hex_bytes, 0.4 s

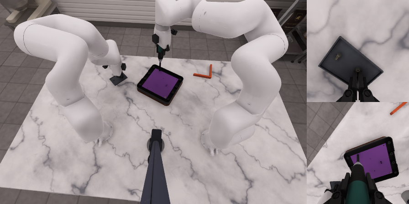R 46 556 625, 0 100 0, 61 0 -79, 34. L -243 759 596, 0 100 0, 17 0 99, 3. Camera 787, 0 90 44, 100 0 0

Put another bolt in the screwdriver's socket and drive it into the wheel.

8007FC861800800800FFF800800800800800800FFD
